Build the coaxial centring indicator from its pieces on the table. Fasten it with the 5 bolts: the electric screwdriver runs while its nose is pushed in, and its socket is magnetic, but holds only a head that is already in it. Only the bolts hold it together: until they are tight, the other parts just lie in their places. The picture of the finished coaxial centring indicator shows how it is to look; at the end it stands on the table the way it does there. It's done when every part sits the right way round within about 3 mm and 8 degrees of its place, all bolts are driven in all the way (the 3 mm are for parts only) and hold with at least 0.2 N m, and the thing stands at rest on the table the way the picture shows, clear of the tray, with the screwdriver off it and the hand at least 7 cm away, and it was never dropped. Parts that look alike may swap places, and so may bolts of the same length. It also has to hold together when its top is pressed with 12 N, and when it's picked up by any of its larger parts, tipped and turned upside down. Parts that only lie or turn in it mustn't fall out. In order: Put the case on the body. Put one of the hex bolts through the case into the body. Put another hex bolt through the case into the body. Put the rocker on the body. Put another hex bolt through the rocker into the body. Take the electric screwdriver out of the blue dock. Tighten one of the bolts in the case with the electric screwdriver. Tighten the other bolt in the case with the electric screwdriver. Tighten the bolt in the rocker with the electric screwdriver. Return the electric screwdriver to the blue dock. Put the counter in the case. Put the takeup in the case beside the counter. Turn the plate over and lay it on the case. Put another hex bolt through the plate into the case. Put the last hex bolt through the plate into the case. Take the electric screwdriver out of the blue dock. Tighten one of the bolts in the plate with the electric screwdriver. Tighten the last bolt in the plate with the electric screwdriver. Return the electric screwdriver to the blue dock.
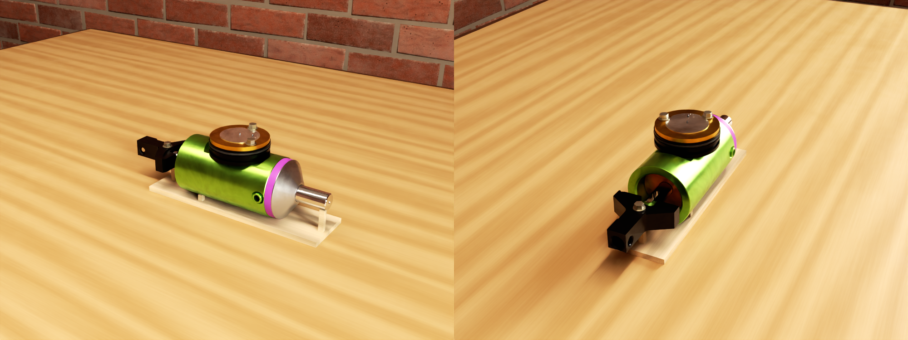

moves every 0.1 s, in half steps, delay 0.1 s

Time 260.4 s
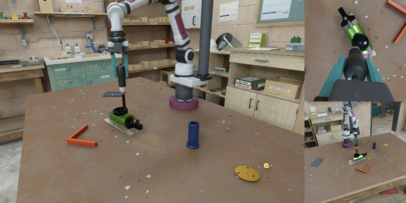C521 R467544447500600501401500489038

hold
hold
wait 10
R500502500
R500506500
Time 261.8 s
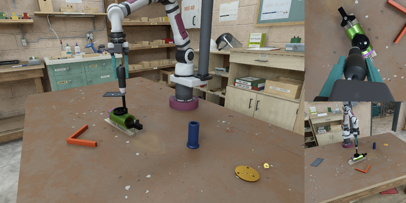C521 R467545447500600501401500489038

R500508500
hold
R500506500
R502508501
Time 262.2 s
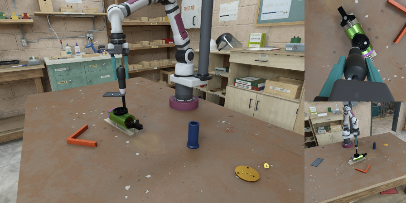C521 R467546447500600502401500489038

R503508500
R504508498
R501508498
R502510501
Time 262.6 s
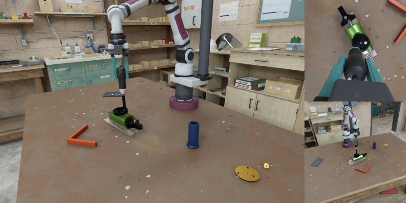C521 R467546447500600502401500489038

hold
hold
R500506500
R500508500
